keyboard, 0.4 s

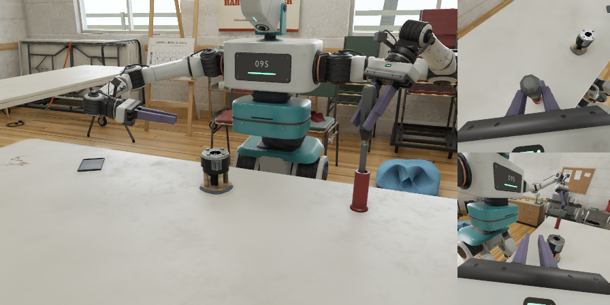R -185 328 1281, 98 19 -5, -6 0 -100, 23. L 332 272 1000, -52 82 -26, -45 0 89, 33. Base. Camera 515, 0 33 94, 100 1 0

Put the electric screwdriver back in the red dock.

L> f52 s1 x33
